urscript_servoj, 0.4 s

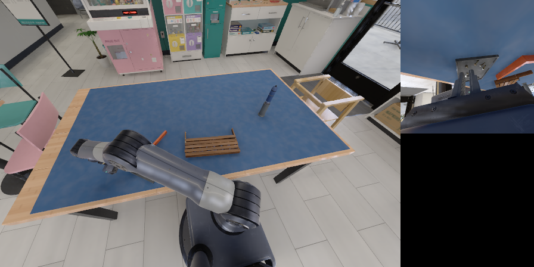R joints -59 73 39 -8 107 -13, 344 416 33, -20 -61 -76, 95 -30 0, 12. Torso joints 430. Base. Camera 13 141 687, 59 -12 -80, -20 -98 0
servoj([-1.0367, 1.2759, 0.6793, -0.1459, 1.8604, -0.2193])
rq_move(227)
set_torso([0.430])
set_base([0.000, 0.000, 0.0000])

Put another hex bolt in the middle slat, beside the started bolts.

servoj([-1.0357, 1.2876, 0.6707, -0.1434, 1.8601, -0.2153])
set_base([0.000, 0.000, 0.0001])
